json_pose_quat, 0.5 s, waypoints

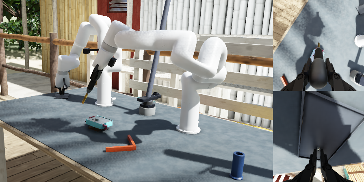R 133 -721 31, -9 -24 -97, 94 -35 0, 9. L 414 -1 288, 9 -47 -88, -89 -44 14, 35. Camera 1287 1016 518, -74 -64 -22, -66 75 4
{"right": {"position": [0.133, -0.721, 0.031], "rotation": [0.076, 0.813, 0.567, -0.107], "gripper": 0.009}, "left": {"position": [0.414, -0.001, 0.288], "rotation": [0.186, 0.831, -0.497, 0.165], "gripper": 0.035}}

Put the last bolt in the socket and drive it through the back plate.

{"right": {"position": [0.134, -0.721, 0.030], "rotation": [0.075, 0.811, 0.570, -0.107], "gripper": 0.000}, "left": {"position": [0.414, -0.001, 0.289], "rotation": [0.187, 0.831, -0.497, 0.166], "gripper": 0.000}}
